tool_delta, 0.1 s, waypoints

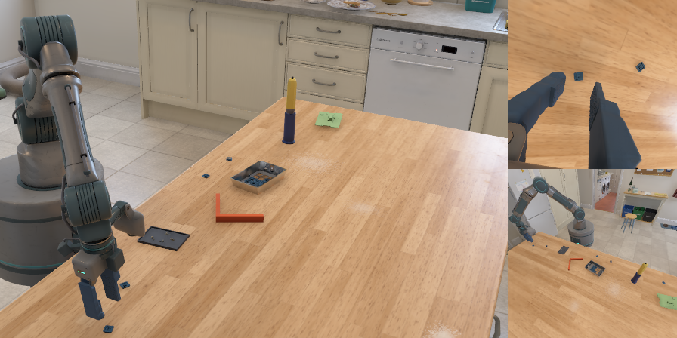R -272 837 1085, 7 98 17, 42 -18 89, 44. Base. Camera 914, 1 44 90, 100 -3 0

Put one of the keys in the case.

R500497518501499500500 B500499500
